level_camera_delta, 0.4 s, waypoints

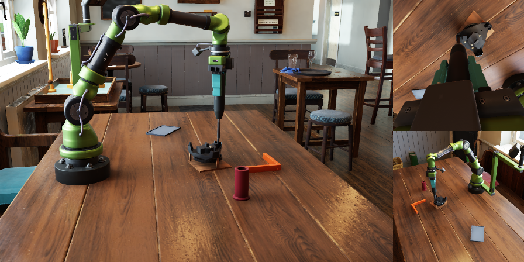R 77 244 1436, 0 100 0, -34 0 -94, 36. Camera 489, 0 26 97, 100 0 0

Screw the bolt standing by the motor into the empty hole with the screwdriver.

R500503500500500500464
